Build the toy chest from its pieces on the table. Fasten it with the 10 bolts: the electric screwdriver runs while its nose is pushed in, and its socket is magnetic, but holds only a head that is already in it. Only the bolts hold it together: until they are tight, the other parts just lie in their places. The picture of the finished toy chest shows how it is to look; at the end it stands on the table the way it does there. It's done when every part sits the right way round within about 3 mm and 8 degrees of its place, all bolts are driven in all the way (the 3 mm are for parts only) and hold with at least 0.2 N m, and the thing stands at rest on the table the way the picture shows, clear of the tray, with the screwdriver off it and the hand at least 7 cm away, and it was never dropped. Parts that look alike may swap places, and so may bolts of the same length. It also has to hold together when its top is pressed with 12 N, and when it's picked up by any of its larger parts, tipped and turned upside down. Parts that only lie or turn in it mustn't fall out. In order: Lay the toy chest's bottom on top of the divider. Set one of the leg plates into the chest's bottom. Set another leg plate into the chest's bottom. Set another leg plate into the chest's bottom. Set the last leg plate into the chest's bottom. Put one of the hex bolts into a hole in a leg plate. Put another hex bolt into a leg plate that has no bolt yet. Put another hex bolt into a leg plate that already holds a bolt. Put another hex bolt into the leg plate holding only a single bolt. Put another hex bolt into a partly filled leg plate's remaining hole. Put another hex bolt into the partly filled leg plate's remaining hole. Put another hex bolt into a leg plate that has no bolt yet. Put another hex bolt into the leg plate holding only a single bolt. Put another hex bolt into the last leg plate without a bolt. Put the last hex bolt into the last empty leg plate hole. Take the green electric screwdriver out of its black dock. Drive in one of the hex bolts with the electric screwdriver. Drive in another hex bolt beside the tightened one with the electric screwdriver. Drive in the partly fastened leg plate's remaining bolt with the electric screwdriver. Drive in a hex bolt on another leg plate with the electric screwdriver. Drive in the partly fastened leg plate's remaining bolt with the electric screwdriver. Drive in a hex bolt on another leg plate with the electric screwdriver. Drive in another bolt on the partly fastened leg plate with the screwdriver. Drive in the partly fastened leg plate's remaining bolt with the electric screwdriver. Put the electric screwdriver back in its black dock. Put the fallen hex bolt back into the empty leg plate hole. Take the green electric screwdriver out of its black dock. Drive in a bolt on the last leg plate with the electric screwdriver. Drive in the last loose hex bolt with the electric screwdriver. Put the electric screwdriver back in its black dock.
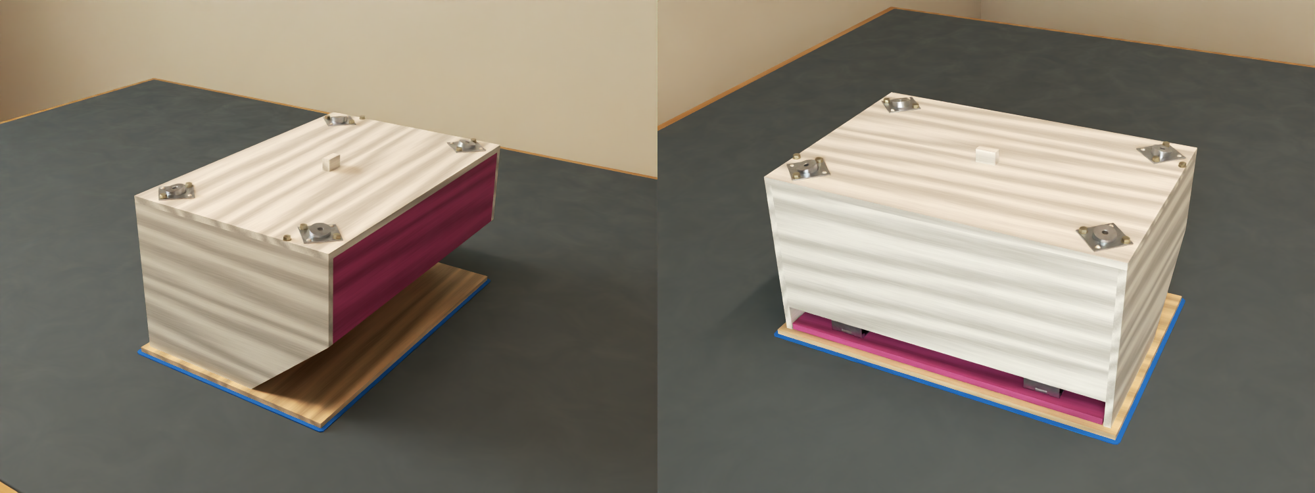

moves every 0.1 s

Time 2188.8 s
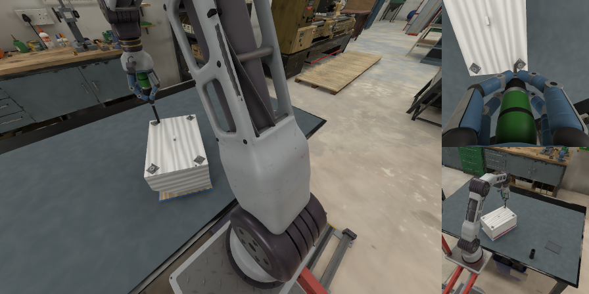C545 R430572388499600500402499480004t519490645i518510645m482512645r482489645e489485318

Ri505464475m505462473r505538473
Ri505464476m505462474r505538473
Ri505464476m505462474r505538473
Ri505464476m505462474r505538473
Ri505464475m505462473r505538473
Ri505464475m505462473r505538473
Ri505464476m505462474r505538473
Ri505464476m505462474r505538473
Ri505464476m505462474r505538473
Ri505464475m505462474r505538473
Ri505464475m505462474r505538473
Ri505464476m505462474r505538473
Ri505464476m505462474r505538473
Ri505464476m505462474r505538473
Ri505464475m505462474r505538473
R501505500i505464475m505462474r505538473
R501504500i505464476m505462474r505538473
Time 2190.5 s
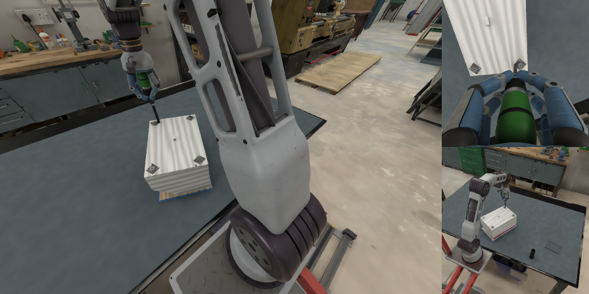C545 R430572388499600500402499481004t519490645i518510645m482512645r482489645e489485318

R501501500i505464475m505462473r505538473
R500498500i505464475m505462473r505538473
R498495500i505464475m505462474r505538473
R496492501i505464475m505462474r505538473
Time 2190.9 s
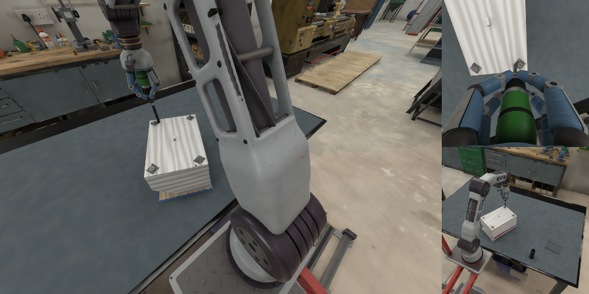C546 R430570388499600500402499481004t519490645i518510645m482512645r482488645e489485318

R492488501i505464475m505462474r505538473
R487487502i505464476m505462474r505538473
R484491502i505464475m505462473r505538473
R485493502i506464475m505462473r505538473
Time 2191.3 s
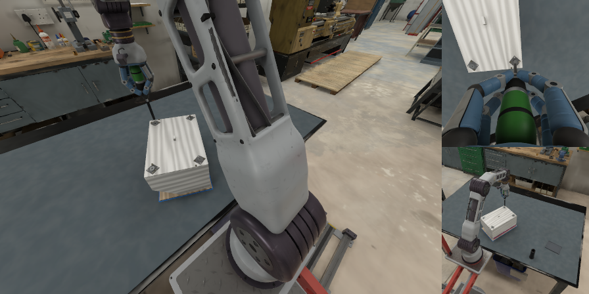C546 R425566389499600500402500481004t519490645i518510645m482512645r482489645e487486319

R488494501i506464475m505462474r505538473
R493497501i506464475m505462474r505538473
R496499500i506464475m505462474r505538473
Ri506464475m505462473r505538473
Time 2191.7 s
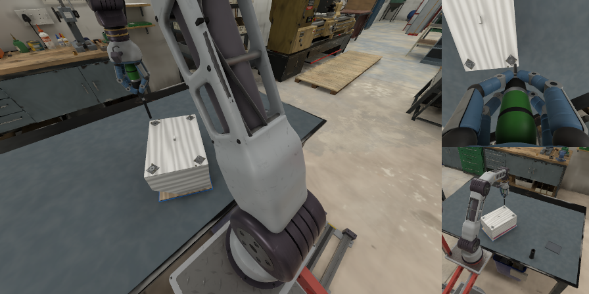C546 R422565389500600500402500481004t519490645i518510645m482512645r482489645e485488320

Ri506464475m505462473r505538473
Ri506464475m505462474r505538473
Ri506464475m505462474r505538473
Ri506464475m505462474r505538473
Ri506464475m505462474r505538473
Ri506464475m505462474r505538473
Ri506464475m505462474r505538473
Ri506464475m505462474r505538473
Ri506464475m505462474r505538473
Ri506464475m505462474r505538473
Ri506464475m505462474r505538473
Ri506464475m505462474r505538473
Ri506464475m505462474r505538473
Ri506464475m506462474r505538473
Ri506464475m506462474r505538473
Ri506464475m506462474r505538473
Ri506464475m506462474r505538473
Ri506464475m506462474r505538473
Ri506464475m506462474r505538473
Ri506464475m506462474r505538473
Ri506464475m506462474r505538473
Ri506464475m506462474r505538473
Ri506464475m506462474r505538473
Ri506464475m506462474r505538473
Ri506464475m506462474r505538473
Ri506464475m506462474r505538473
Ri506464476m506462474r505538473
Ri506464476m506462474r505538473
Ri506464475m506462474r505538473
Ri506464475m506462474r505538473
Ri506464475m506462474r505538473
Ri506464475m506462474r506538473
Ri506464475m506462474r506538473
Ri506464475m506462474r506538473
Ri506464475m506462474r506538473
Ri506464475m506462474r506538473
Ri506464475m506462474r506538473
Ri506464475m506462474r506538473
Ri506464475m506462474r506538473
Ri506464475m506462474r506538473
Rt496525484i506464475m506462473r506538473
Ri506464475m506462473r506538473
Ri506464475m506462474r506538473
Ri506464476m506462474r506538473
Ri506464476m506462474r506538473
Ri506464475m506462473r506538473
Ri506464475m506462473r506538473
Ri506464476m506462474r506538473
Ri506464476m506462474r506538473
Ri506464476m506462474r506538473
Ri506464475m506462473r506538473
Ri506464475m506462473r506538473
Ri506464476m506462474r506538473
Ri506464476m506462474r506538473
Ri506464475m506462473r506538473
Ri506464475m506462473r506538473
Ri506464475m506462473r506538473
Ri506464476m506462474r506538473
Ri506464476m506462474r506538473
Ri506464475m506462473r506538473
Ri506464475m506462473r506538473
Ri506464475m506462473r506538473
Ri506464476m506462474r506538473
Ri506464476m506462474r506538473
Ri506464475m506462473r506538473
Ri506464475m506462473r506538473
Ri506464475m506462473r506538473
Ri506464476m506462474r506538473
Ri506464476m506462474r506538473
Ri506464475m506462473r506538473
Ri506464475m506462473r506538473
Ri506464475m506462473r506538473
Ri506464476m506462474r506538473
Ri506464476m506462474r506538473
Ri506464475m506462474r506538473
Ri506464475m506462474r506538473
Ri506464475m506462473r506538473
Ri506464475m506462473r506538473
Ri506464475m506462474r506538473
Ri506464475m506462474r506538473
Ri506464475m506462474r506538473
Ri506464475m506462474r506538473
Ri506464475m506462474r506538473
Ri506464475m506462474r506538473
Ri506464475m506462474r506538473
Ri506464475m506462474r506538473
Ri506464475m506462474r506538473
Ri506464475m506462474r506538473
R501500498i506464475m506462474r506538473
R502501496i506464475m506462474r506538473
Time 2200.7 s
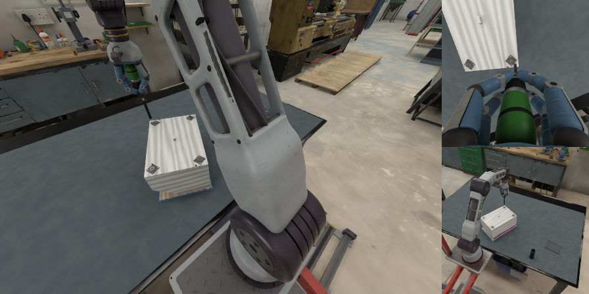C546 R423566389499600500402499481004t518490645i518510645m482512645r482489645e485487320

R502502493i506464475m506462474r505538473
R502504493i506464475m506462474r505538473
R501504495i506464475m506462474r505538473
R500502498i506464475m506462474r505538473
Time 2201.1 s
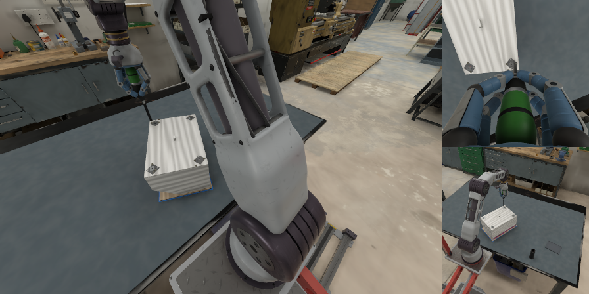C546 R423567387499600500402499481004t518490645i518510645m482512645r482489645e486486318

Ri506464475m506462474r505538473
Ri506464475m506462474r505538473
Ri506464475m506462474r505538473
Ri506464475m506462474r505538473
Ri506464475m506462474r505538473
Ri506464475m506462474r505538473
Ri506464475m506462474r505538473
Ri506464475m506462474r505538473
Ri506464475m506462474r505538473
Ri506464475m506462474r505538473
Ri506464475m506462474r505538473
Ri506464475m506462474r505538473
Ri506464475m506462474r505538473
Ri506464475m506462474r505538473
Ri506464475m506462474r505538473
Ri506464475m506462474r505538473
Ri506464475m506462474r505538473
Ri506464475m506462474r505538473
Ri506464475m506462474r505538473
Ri506464475m506462474r505538473
Ri506464475m506462474r505538473
Ri506464475m506462474r505538473
Ri506464475m506462474r505538473
Ri506464475m506462474r505538473
Ri506464475m506462474r505538473
Rt497525485i506464475m506462474r505538473
Ri506464475m506462474r505538473
Ri506464475m506462474r505538473
Ri506464475m506462474r505538473
Ri506464475m506462474r505538473
Ri506464475m506462474r505538473
Ri506464475m506462474r505538473
Ri506464475m506462474r505538473
Ri506464475m506462474r505538473
Ri506464475m506462474r505538473
Ri506464475m506462474r505538473
Ri506464475m506462474r505538473
Ri506464475m506462474r505538473
Ri506464475m506462474r505538473
Ri506464475m506462474r506538473
Ri506464475m506462474r506538473
Ri506464475m506462474r506538473
Ri506464475m506462474r506538473
Ri506464475m506462474r506538473
Ri506464475m506462474r506538473
Ri506464475m506462474r506538473
R500500500i506464475m506462474r506538473
Ri506464475m506462474r506538473
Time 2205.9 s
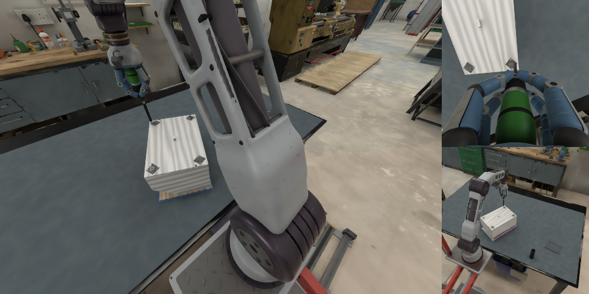C546 R423568386499600500402499481004t519490645i518510645m482512645r482489645e486486318

R499500499i506464475m506462474r506538473
Ri506464475m506462474r506538473
Ri506464475m506462474r506538473
Ri506464475m506462474r506538473
Ri506464475m506462474r506538473
Ri506464475m506462474r506538473
Ri506464475m506462474r506538473
Ri506464475m506462474r506538473
Ri506464475m506462474r506538473
Ri506464475m506462474r506538473
Ri506464475m506462474r506538473
Ri506464475m506462474r506538473
Ri506464475m506462474r506538473
Ri506464475m506462474r506538473
Ri506464475m506462474r506538473
Ri506464475m506462474r506538473
Ri506464475m506462474r506538473
Ri506464475m506462474r506538473
Rt496525485i506464475m506462474r506538473
Ri506464475m506462474r506538473
Ri506464475m506462474r506538473
Ri506464475m506462474r506538473
Ri506464475m506462474r506538473
Ri506464475m506462474r506538473
Ri506464475m506462474r506538473
Ri506464475m506462474r506538473
Ri506464475m506462474r506538473
Ri506464475m506462474r506538473
Ri506464475m506462474r506538473
Ri506464475m506462474r506538473
Ri506464475m506462474r506538473
Ri506464475m506462474r506538473
Ri506464475m506462474r506538473
Ri506464475m506462474r506538473
Ri506464475m506462474r506538473
Ri506464475m506462474r506538473
Ri506464475m506462474r506538473
Ri506464475m506462474r506538473
Ri506464475m506462474r506538473
Ri506464475m506462474r506538473
Ri506464475m506462474r506538473
Ri506464475m506462474r506538473
Ri506464475m506462474r506538473
Ri506464475m506462474r506538473
Ri506464475m506462474r506538473
Ri506464475m506462474r506538473
R500501500i506464475m506462474r506538473
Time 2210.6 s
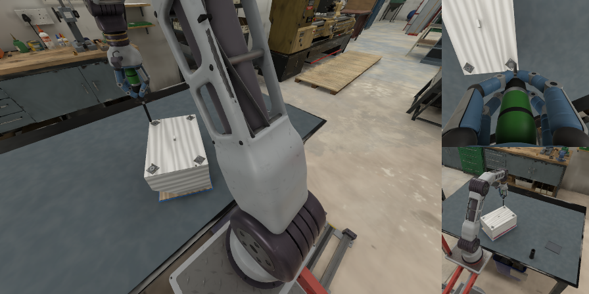C546 R423568386499600500402499481004t519490645i518510645m482512645r482489645e486486318

R500503500i506464475m506462474r506538473
R500506500i506464475m506462474r506538473
R500506500i506464475m506462474r506538473
R500507500i506464475m506462474r506538473
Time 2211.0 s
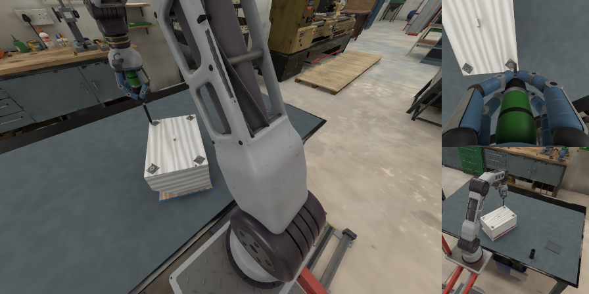C546 R423569386499600500402499481004t519490645i518510645m482512645r482489645e485487318

Ri506464475m506462474r506538473
Ri506464475m506462474r506538473
R501504501i506464475m506462474r506538473
R501505500i506464475m506462474r506538473
